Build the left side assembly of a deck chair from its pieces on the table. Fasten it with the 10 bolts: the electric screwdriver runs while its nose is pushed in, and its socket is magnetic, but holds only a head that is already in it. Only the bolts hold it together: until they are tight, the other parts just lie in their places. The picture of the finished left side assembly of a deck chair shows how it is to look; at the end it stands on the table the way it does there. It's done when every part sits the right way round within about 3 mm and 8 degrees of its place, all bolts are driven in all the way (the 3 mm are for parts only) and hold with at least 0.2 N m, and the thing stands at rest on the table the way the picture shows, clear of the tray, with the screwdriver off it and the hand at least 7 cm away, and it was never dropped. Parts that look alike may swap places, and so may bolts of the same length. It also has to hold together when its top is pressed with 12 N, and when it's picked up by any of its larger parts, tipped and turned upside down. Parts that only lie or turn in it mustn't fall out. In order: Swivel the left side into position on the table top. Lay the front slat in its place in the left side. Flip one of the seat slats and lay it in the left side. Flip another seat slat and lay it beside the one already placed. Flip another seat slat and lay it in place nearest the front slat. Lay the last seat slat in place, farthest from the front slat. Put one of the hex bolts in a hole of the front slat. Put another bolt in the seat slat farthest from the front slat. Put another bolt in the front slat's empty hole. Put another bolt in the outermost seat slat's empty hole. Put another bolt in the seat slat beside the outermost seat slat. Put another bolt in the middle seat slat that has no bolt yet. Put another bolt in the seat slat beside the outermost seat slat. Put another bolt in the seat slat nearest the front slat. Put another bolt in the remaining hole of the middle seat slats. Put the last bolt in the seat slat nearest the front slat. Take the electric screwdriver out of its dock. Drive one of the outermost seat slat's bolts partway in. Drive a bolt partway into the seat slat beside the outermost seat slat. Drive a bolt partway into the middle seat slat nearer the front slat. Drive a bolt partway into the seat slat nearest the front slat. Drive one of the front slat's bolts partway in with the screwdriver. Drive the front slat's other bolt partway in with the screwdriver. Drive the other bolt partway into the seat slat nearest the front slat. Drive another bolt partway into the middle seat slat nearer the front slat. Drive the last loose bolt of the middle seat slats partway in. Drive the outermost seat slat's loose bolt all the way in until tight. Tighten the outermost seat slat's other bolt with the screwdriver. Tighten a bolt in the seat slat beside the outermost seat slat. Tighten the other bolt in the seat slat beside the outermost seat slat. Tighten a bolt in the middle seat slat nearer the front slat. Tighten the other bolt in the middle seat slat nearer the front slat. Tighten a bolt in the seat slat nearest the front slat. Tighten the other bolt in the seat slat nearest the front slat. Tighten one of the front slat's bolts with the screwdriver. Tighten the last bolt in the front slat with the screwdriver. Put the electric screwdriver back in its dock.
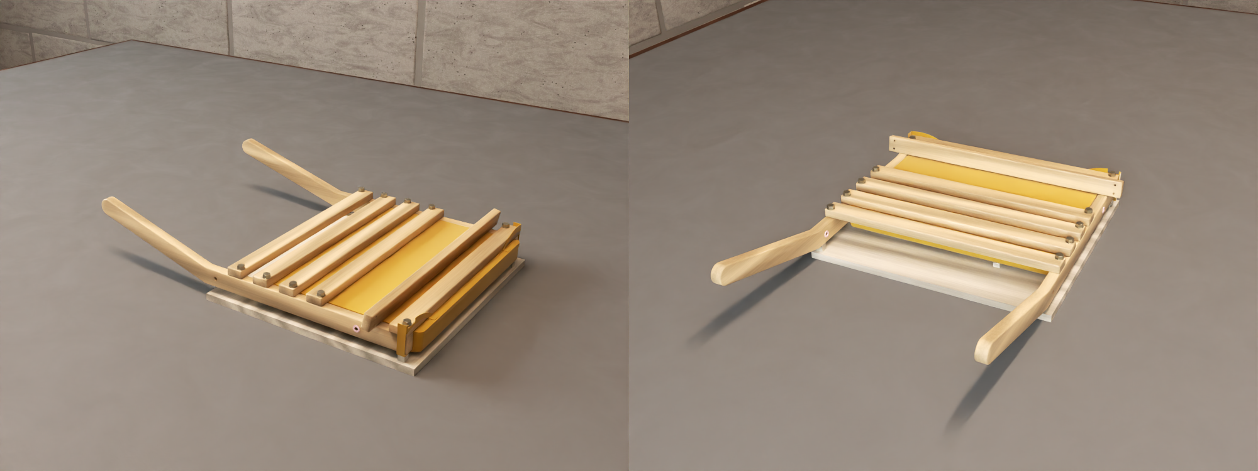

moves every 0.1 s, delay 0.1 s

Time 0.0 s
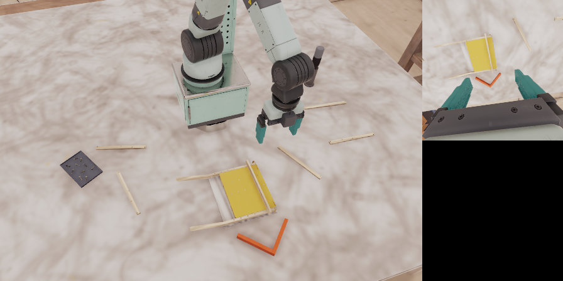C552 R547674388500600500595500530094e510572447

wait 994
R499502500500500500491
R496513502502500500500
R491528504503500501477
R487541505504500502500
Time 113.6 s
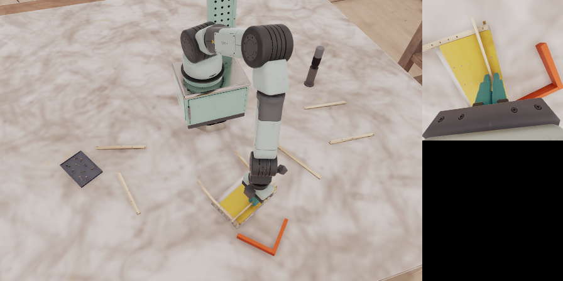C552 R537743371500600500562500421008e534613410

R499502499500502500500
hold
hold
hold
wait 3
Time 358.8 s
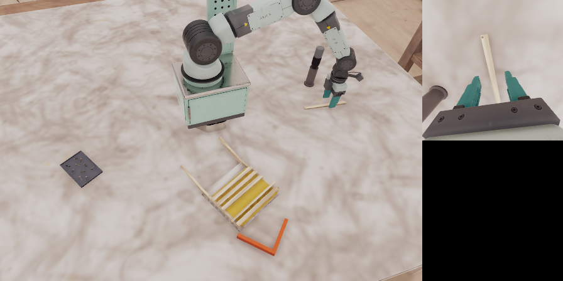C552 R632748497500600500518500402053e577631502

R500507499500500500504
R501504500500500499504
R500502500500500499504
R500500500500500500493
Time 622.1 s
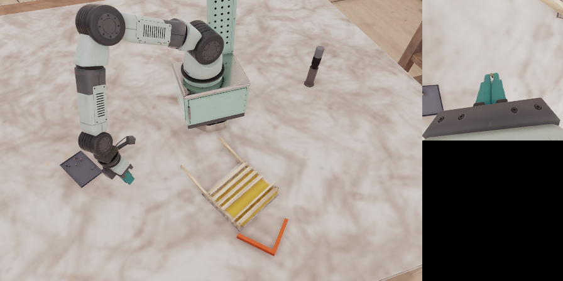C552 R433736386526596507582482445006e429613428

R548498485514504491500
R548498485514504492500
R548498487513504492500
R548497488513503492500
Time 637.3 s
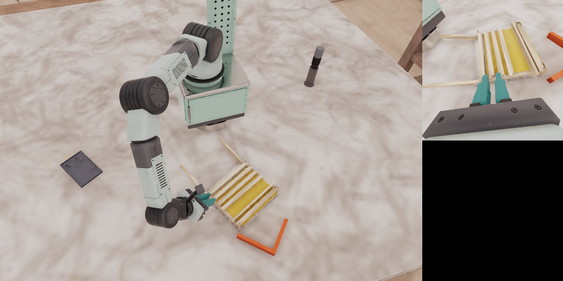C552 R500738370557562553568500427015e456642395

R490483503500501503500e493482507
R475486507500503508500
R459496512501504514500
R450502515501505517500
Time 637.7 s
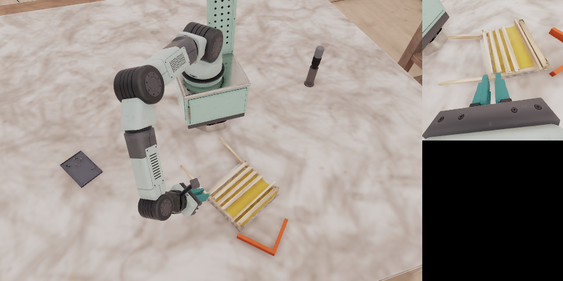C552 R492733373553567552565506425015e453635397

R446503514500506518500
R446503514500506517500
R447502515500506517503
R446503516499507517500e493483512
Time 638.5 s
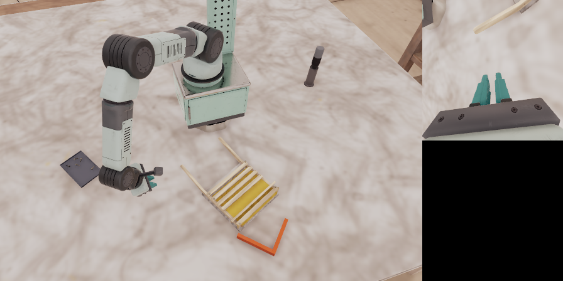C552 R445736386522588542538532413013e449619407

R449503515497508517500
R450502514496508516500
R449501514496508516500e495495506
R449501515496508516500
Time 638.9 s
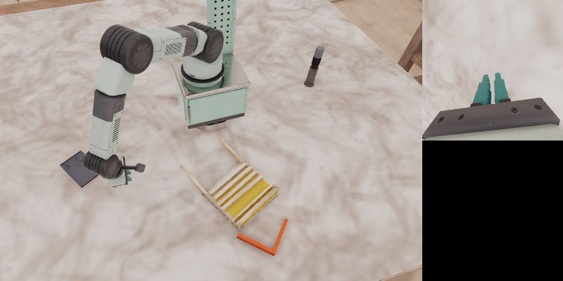C552 R423737392504593536518535408013e448615409

R450501516495508516500
R450502517494508516500
R449502518494508516500
R450503518494508515500
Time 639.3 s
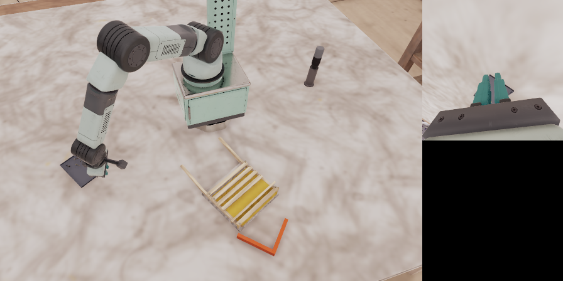C552 R400738399485595529498529404013e446615411

R451502517493508515503
R452501517492508515500
R451501516492508515500
R451502515492507515496
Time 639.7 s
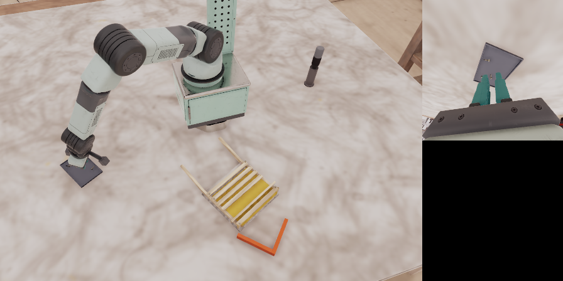C552 R378738407468592522480516403016e443618411

R452503516492507514500
R466509512493505510500
R481518505496503506507
R493517502
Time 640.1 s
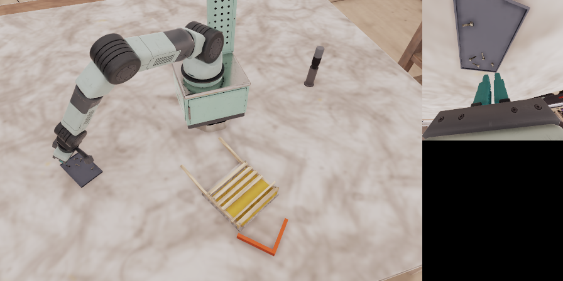C552 R360743413453587516470501405012e437627410

R499508500
hold
hold
hold
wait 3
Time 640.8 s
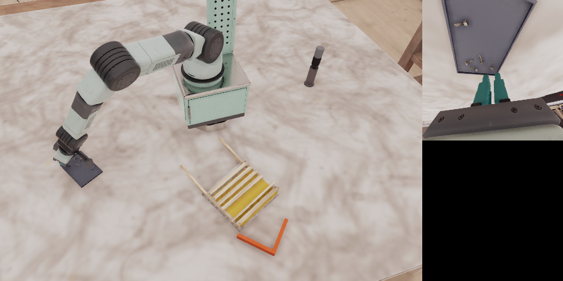C552 R360745413453587515469500405012e437629410

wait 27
R500501499
R500505498
R500509498500499500500
R500509498
R500506499
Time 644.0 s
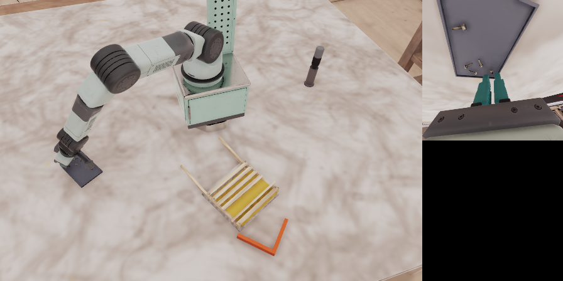C552 R360748412453587515470500405012e437632409

R500504500
R500504500
R500503500
hold
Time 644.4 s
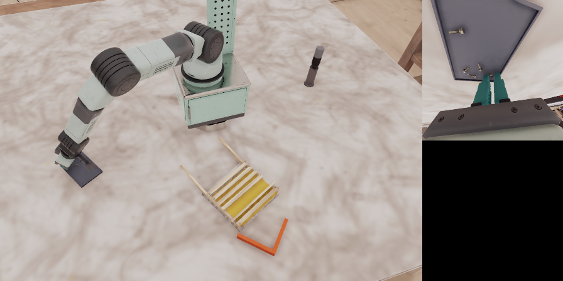C552 R360749412453587515470500405012e437633409

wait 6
R500500500500500500496
hold
hold
R500500500500500500497
hold
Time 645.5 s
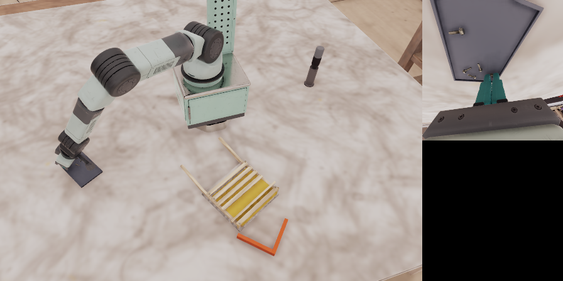C552 R360749412453587515470500405007e437633409

hold
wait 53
R500498500
R501487500
R504477498501499499500
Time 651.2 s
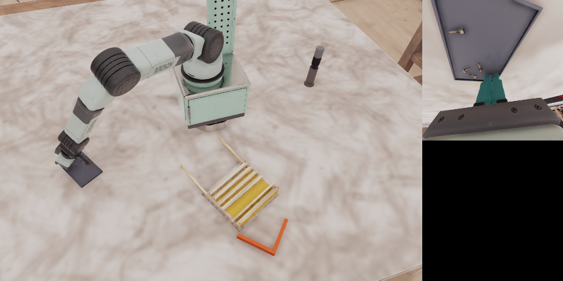C552 R360747412453587515470500405006e437631409

R519478492503497495500
R535484486506495491500
R544491483508494488500e512479502
R548495482508493487500
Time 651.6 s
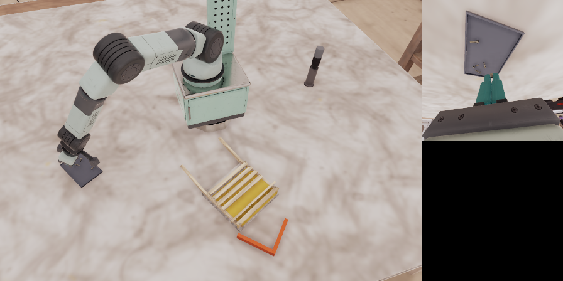C552 R373739407462590519478511403006e442621410

R549497483508492486500
R550497483508492486500
R549497483507493485500
R547498483506493485500
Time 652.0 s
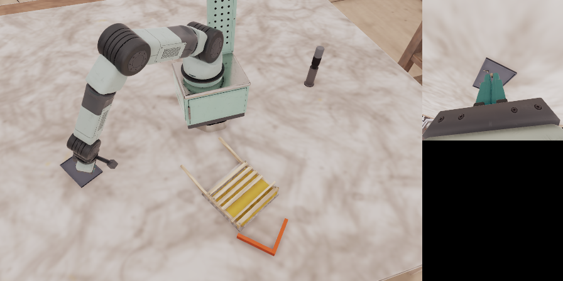C552 R393738400476594525491524403006e446616410

R546498483506492485500
R548498482506492485500
R548498483505493485500e501501499
R549498484505492485500
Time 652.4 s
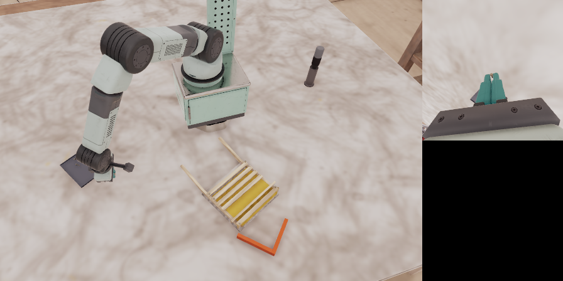C552 R413737393494594532509533406006e448615409

R548499485505492485500
R550500484504493484500
R549498483503493484500
R549497483503493484500
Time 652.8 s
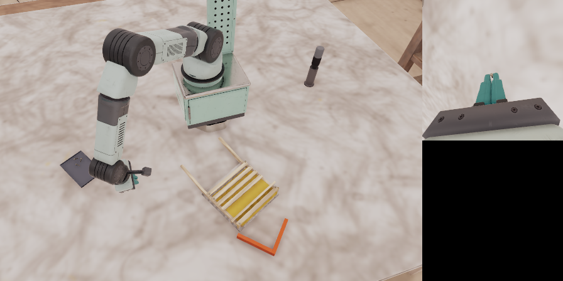C552 R438736385514591539530534411006e450617407

R549496483503493484500
R550496484502493484500e501512493
R549497483502493484500
R548498483502493484500
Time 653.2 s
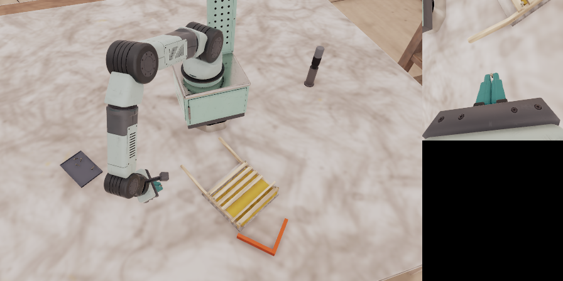C552 R457734379528585544546529416006e451621404

R550498482501494484500
R550498482500494484500
R549498483500494483500
R549498483500494483500
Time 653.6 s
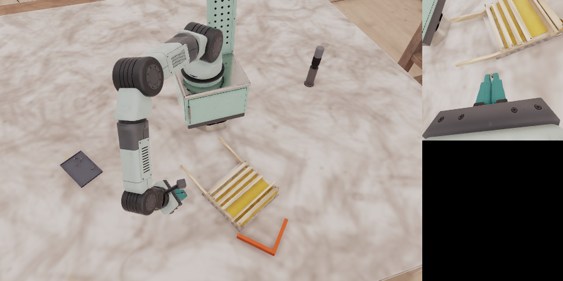C552 R479733371543576550560517422006e454629399

R547498482500495484500e507528490
R545499483500496485500
R531509489500498489500
R515518496499499494500
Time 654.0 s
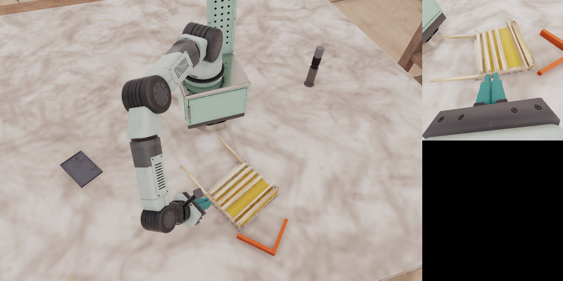C552 R500734363556563554568502427006e459644393

R505514499
R502505499
hold
R499500500
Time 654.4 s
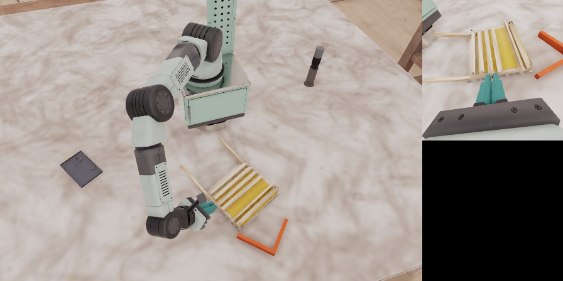C552 R502738363557562553568500427006e459648393

hold
hold
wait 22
R501500501
R506501506
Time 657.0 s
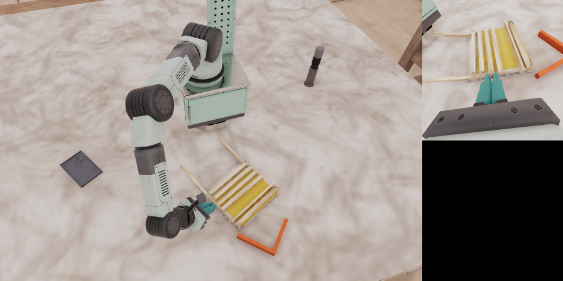C552 R501738363557563553568500427006e459647393

R511502510
R510505509
R507507505
R503507503
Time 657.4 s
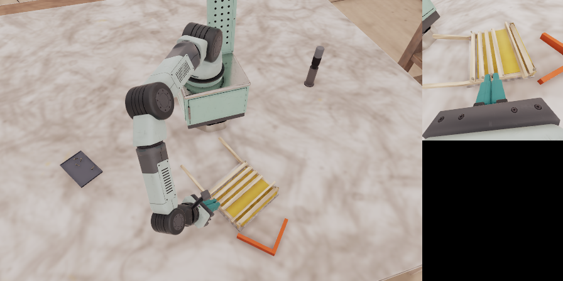C552 R505739366557563553568500427006e459646393

R501506501
R500504500
R500503500
hold
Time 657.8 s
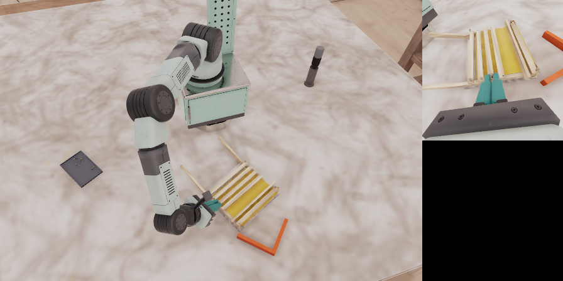C552 R506741367557562553568500427006e460648392

R500502500
R500503500
hold
R500502500
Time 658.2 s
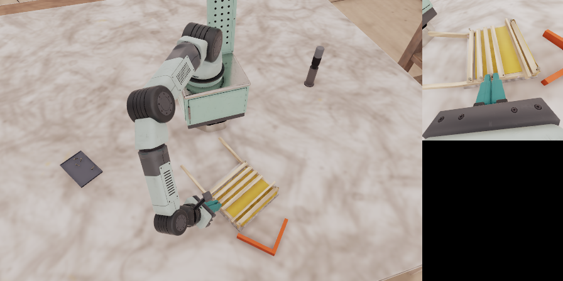C552 R506742367557562553568500427006e460648392

hold
hold
hold
hold
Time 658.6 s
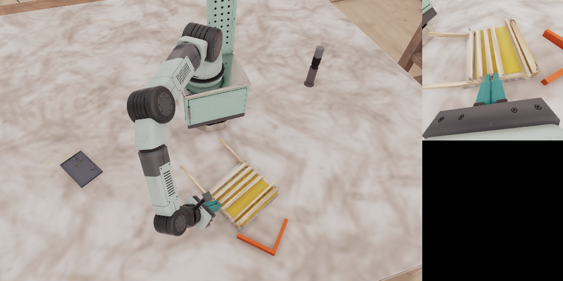C552 R506742367557562553568500427006e460649392

hold
hold
hold
hold
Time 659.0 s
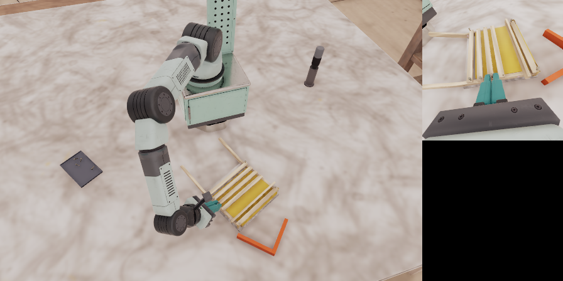C552 R506743367557562553568500427006e460649392

R501499501
R501498501
hold
hold
